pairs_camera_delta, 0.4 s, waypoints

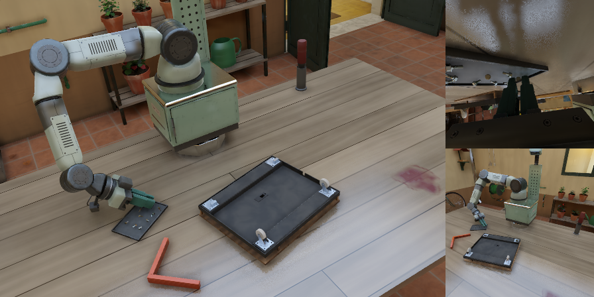R -219 157 1267, 79 34 52, -29 -54 79, 10. Camera 869, -9 -81 -58

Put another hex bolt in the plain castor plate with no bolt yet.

position x=+0 y=+0 z=+0 rotation rx=+0.0 ry=-0.1 rz=+0.1 grip=-10
